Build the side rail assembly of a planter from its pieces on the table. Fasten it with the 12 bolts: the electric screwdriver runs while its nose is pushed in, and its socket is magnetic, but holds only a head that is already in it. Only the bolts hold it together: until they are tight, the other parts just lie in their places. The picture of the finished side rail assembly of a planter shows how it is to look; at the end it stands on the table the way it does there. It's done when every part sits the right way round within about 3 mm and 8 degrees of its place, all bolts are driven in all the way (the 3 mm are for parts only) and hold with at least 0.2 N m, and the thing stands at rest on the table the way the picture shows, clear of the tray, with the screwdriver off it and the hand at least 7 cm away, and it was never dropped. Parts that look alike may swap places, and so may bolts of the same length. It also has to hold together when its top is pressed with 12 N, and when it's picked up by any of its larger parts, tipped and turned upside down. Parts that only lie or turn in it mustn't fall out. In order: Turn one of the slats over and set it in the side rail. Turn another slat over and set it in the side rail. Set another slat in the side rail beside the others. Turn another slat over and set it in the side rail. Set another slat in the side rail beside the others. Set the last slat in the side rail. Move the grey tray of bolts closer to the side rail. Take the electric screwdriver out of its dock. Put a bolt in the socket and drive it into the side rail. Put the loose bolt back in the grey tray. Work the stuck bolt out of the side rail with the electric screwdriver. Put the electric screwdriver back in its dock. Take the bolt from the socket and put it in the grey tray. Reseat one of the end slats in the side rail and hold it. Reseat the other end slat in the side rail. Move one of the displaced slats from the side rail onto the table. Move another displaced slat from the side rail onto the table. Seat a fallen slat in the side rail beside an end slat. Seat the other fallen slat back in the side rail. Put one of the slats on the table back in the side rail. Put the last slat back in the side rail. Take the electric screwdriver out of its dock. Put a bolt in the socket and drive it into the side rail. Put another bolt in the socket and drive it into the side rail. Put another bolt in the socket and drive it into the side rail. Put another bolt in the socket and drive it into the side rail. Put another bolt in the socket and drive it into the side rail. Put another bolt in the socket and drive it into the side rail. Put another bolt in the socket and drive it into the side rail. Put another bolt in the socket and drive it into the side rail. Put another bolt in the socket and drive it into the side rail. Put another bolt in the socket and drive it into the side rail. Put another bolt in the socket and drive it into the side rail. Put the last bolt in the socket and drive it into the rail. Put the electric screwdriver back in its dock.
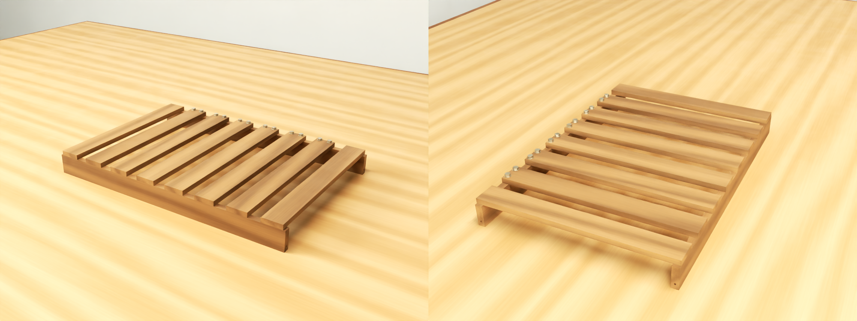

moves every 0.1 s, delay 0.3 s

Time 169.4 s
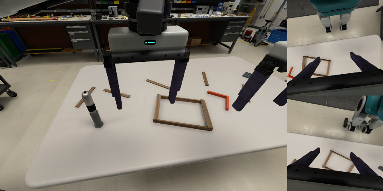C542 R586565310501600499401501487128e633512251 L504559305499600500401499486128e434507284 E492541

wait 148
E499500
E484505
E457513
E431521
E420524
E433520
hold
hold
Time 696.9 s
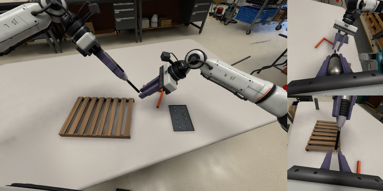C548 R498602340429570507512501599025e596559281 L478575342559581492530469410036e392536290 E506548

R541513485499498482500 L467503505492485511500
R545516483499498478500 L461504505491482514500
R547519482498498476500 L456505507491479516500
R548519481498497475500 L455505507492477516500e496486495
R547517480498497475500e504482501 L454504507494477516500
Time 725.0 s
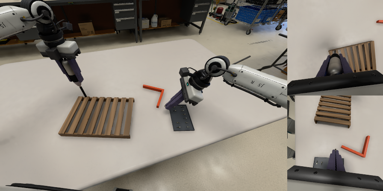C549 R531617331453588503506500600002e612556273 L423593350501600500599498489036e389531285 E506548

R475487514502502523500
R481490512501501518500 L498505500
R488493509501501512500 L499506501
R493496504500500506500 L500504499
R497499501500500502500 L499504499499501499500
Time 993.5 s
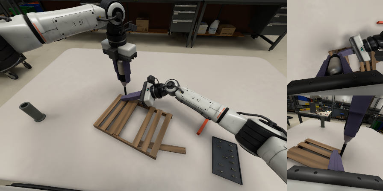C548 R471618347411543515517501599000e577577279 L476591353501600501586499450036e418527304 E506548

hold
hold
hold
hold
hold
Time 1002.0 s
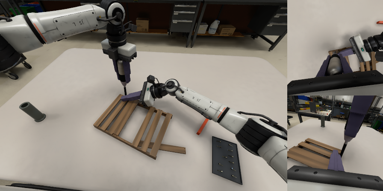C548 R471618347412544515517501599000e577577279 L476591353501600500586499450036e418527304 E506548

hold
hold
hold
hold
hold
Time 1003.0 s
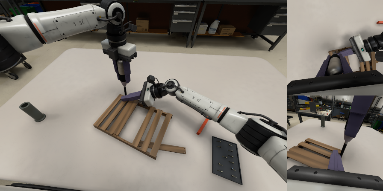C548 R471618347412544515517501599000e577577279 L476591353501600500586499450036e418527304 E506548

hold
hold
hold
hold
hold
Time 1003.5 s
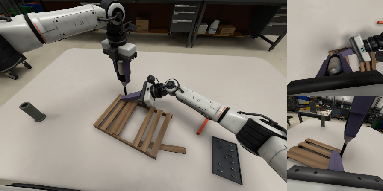C548 R471618347412544515517501599000e577577279 L476591353501600500586499450036e418527304 E506548

hold
hold
hold
hold
hold
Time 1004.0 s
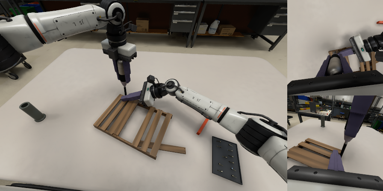C548 R471618347412544515517501599000e577577279 L476591353501600500586499450036e418527304 E506548

hold
hold
hold
hold
hold
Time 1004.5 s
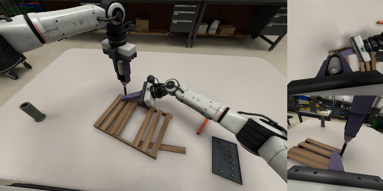C548 R471618347412544515517501599000e577577279 L476591353501600500586499450036e418527304 E506548

hold
hold
hold
hold
hold
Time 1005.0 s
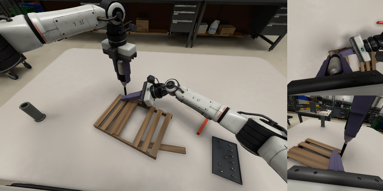C548 R471618347412544515517501599000e577577279 L476591353501600500586499450036e418527304 E506548

hold
hold
hold
hold
hold
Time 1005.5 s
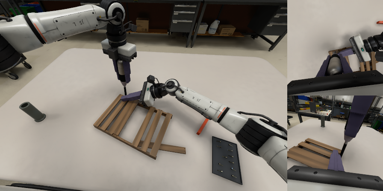C548 R471618347412544515517501599000e577577279 L476591353501600500586499450036e418527304 E506548

hold
hold
hold
hold
hold
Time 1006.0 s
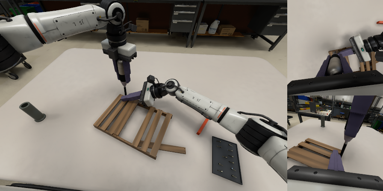C548 R471618347412544515517501599000e577577279 L476591353501600500586499450036e418527304 E506548

hold
R501508499
R501509499
R501511499
L500501500
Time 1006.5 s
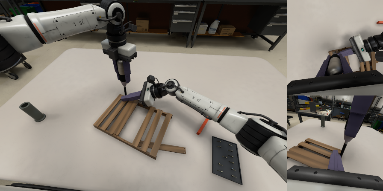C548 R471618347412544515517501599000e577577279 L476591353501600500587499450036e418527304 E506548

hold
L500502500
L500504500
L500505500
L500505500
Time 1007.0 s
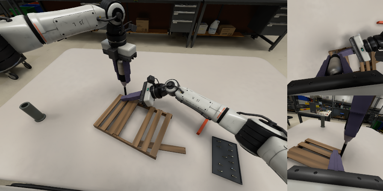C548 R471618347411544515517501599000e577577279 L476591353501600501587499450036e418527304 E506548

L500505500
hold
L500505500
hold
hold
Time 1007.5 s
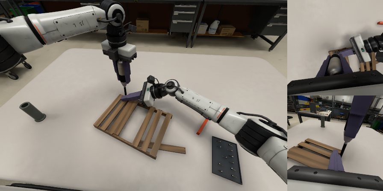C548 R471618347411544515517501599000e577577279 L476592353501600501587499451036e418527304 E506548

hold
L500505500
hold
hold
hold
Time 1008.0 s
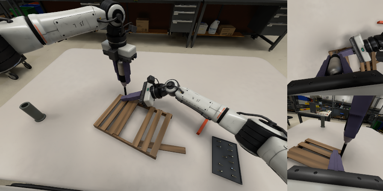C548 R471618347411544515517501599000e577577279 L476592353501600501587499450036e418527305 E506548

hold
hold
hold
hold
hold
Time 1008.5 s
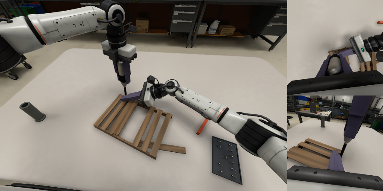C548 R471618347411544515517501599000e577577279 L476592353501600501587499450036e418527304 E506548

hold
hold
hold
hold
hold
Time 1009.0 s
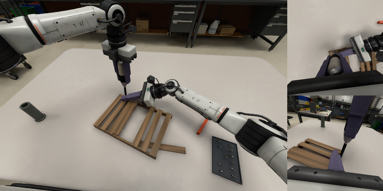C548 R471618347411544515517501599000e577577279 L476592353501600501587499450036e418527305 E506548

hold
hold
hold
hold
hold
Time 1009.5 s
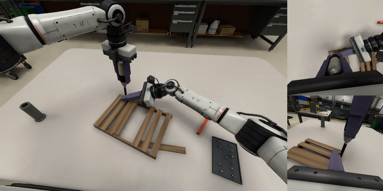C548 R471618347411544515517501599000e577577279 L476592353501600501587499450036e418527305 E506548

hold
hold
hold
hold
hold
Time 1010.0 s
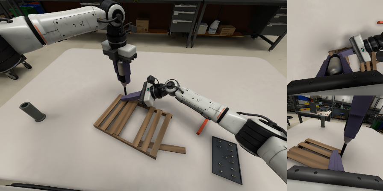C548 R471618347411544515517501599000e577577279 L476592353501600501587499450036e418527305 E506548

L500504500
L500502500
L500501500
L500500500
L500499500
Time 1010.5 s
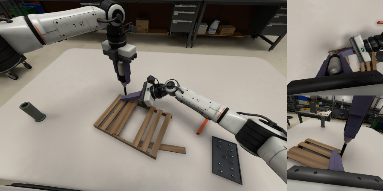C548 R471618347411544515517501599000e577577279 L476592353501600501587499450036e418527304 E506548

L500499500
hold
L500498501
L500497501
hold
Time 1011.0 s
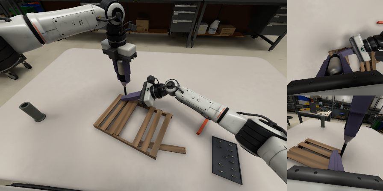C548 R471618347411544515517501599000e577577279 L476591353502600501587499450036e418527304 E506548

hold
hold
hold
hold
hold
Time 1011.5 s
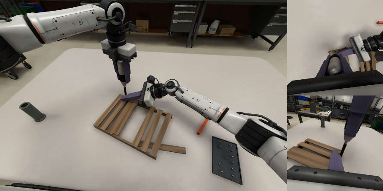C548 R471618347411544515517501599000e577577279 L476591353502600500586499450036e418527304 E506548

hold
hold
hold
hold
hold
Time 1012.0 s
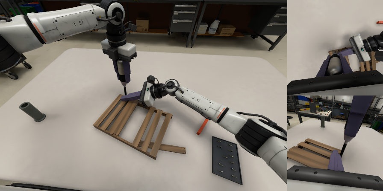C548 R471618347411544515517501599000e577577279 L476591353502600500586499450036e418527304 E506548

hold
hold
hold
hold
hold
